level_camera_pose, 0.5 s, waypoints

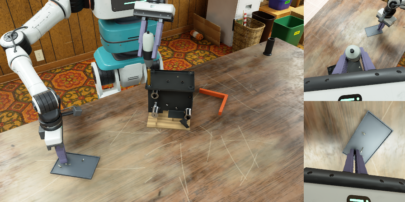R -321 782 652, 0 100 0, 25 0 -97, 6. L -18 464 829, -17 81 -56, -96 0 29, 37. Base. Camera 798, 0 63 78, 100 1 0
R420696413500600500525500403006 L496616457483581444404500529037 B500500500

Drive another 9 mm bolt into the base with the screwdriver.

R420695413500600500525500403004 L496617457483581444404500529027
